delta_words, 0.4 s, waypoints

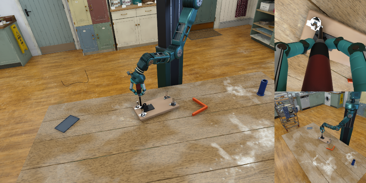R -66 720 1040, -3 100 0, 97 3 25, 24, tips 0 -21 152, 17 10 151, -18 10 152. Base. Camera 870, -6 56 82, 99 11 0

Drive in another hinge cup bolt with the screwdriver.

R down 8 away 1 tipaway 0 close 15t500521489i476483483m527484482 B500500500
